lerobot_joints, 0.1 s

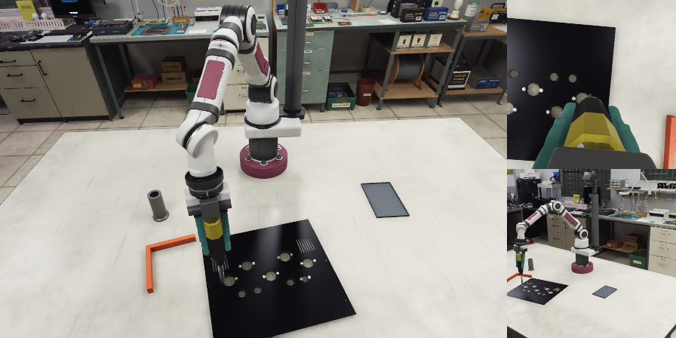R joints 16 36 85 -9 58 -47, 483 -115 160, 19 4 -98, 21 -98 0, 33. Camera 883 -28 675, -78 -1 -62, 2 100 -3
{"j1.pos": 16.0, "j2.pos": 35.6, "j3.pos": 85.3, "j4.pos": -8.7, "j5.pos": 57.8, "j6.pos": -47.5, "grip.pos": 41}

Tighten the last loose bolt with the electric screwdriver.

{"j1.pos": 16.7, "j2.pos": 34.9, "j3.pos": 87.7, "j4.pos": -7.8, "j5.pos": 55.9, "j6.pos": -48.0, "grip.pos": 0}
